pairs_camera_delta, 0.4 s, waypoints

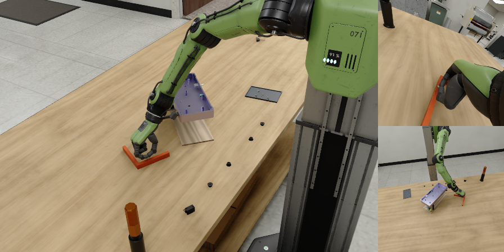R -150 116 1418, 13 88 45, -86 33 -39, 0, tips 18 39 106, 19 51 108, 7 44 66, -10 42 59. Base. Camera 937, -4 -81 -58

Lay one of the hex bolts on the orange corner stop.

position x=+0 y=+9 z=-1 rotation rx=+0.2 ry=+0.1 rz=+1.1 thumb thumb_x=+0 thumb_y=+2 thumb_z=+0 index index_x=+1 index_y=-3 index_z=-2 middle middle_x=+0 middle_y=+0 middle_z=+0 ring ring_x=+0 ring_y=-1 ring_z=+0 | base forward=+0 left=+0 turn_left=+0.0
